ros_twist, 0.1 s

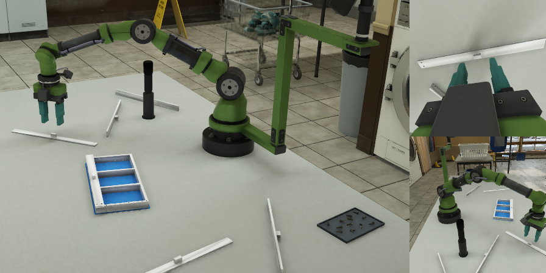R 481 -312 825, 0 0 -100, 67 -75 0, 46. Camera 950 1445 1538, -47 -79 -40, -87 50 3

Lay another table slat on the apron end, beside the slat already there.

twist: {linear: {x: 0.000, y: 0.000, z: 0.000}, angular: {x: 0.00, y: 0.00, z: 0.00}}
gripper: {position: 0.034}
